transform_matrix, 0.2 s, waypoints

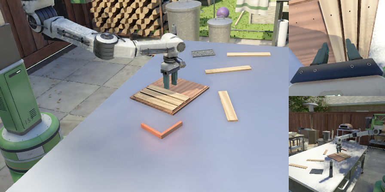R 858 220 830, -3 -9 -100, -27 -96 9, 50. Base. Camera 1423 -1020 1559, -44 75 -50, 89 45 -10
matrix: 0.963 -0.269 -0.027 0.858 -0.270 -0.959 -0.086 0.220 -0.002 0.090 -0.996 0.830; gripper: 0.050
base: 0.000 0.000 0.000

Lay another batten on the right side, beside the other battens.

matrix: 0.961 -0.276 -0.022 0.858 -0.277 -0.958 -0.078 0.220 0.001 0.082 -0.997 0.829
base: 0.013 0.039 0.000
